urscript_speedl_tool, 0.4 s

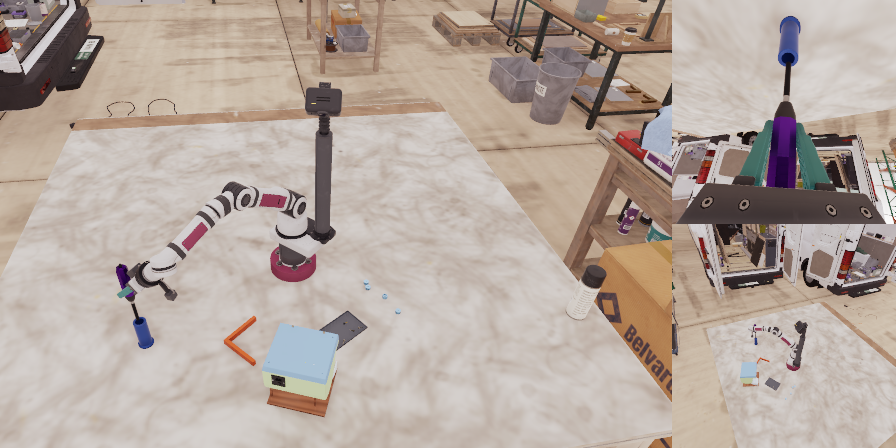R -565 1055 989, -64 70 30, -42 0 -91, 30. Camera 1292, 2 63 78, 100 -3 0

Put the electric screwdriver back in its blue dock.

speedl(in_tool([0.079, -0.001, 0.078, 0.00, 0.00, 0.00]), a=5)
rq_move(255)
